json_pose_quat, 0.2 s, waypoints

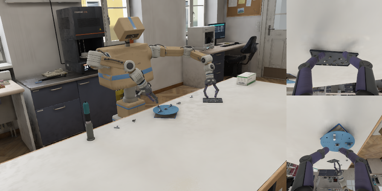R 432 -108 128, 8 54 -84, -99 16 0, 28, tips 0 -22 146, 0 22 147. L 480 466 21, 33 -30 -89, 67 74 0, 47, tips 0 31 146, 0 -33 147. Base. Camera 1527 -1081 643, -74 60 -31, 64 76 -7
{"right": {"position": [0.432, -0.108, 0.128], "rotation": [0.215, -0.623, 0.729, 0.183], "gripper": 0.028, "thumb": [0.000, -0.022, 0.146], "index": [0.000, 0.022, 0.147]}, "left": {"position": [0.480, 0.466, 0.021], "rotation": [0.213, 0.352, 0.908, -0.083], "gripper": 0.047, "thumb": [0.000, 0.031, 0.146], "index": [0.000, -0.033, 0.147]}, "base": [0.000, 0.000, 0.000]}

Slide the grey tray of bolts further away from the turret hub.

{"right": {"position": [0.432, -0.107, 0.128], "rotation": [0.215, -0.624, 0.729, 0.183], "thumb": [0.000, -0.023, 0.145]}, "left": {"position": [0.459, 0.486, 0.018], "rotation": [0.205, 0.357, 0.908, -0.081], "gripper": 0.045, "index": [0.000, -0.031, 0.146]}}
